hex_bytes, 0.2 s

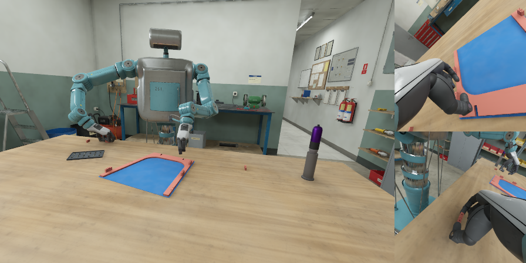R -528 347 1040, 7 93 36, 99 -2 -16, 14, tips 18 27 106, 17 67 107, 7 45 63. L -62 299 786, -2 100 -2, -1 2 100, 21, tips 17 -21 106, 17 -72 108, 6 -44 74. Base. Camera 353, 1 24 97, 100 -4 0

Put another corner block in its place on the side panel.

81482D7687A07DB82EFFF800800800800800800800800800800800800800800800C69800800800800800800800800800800800800
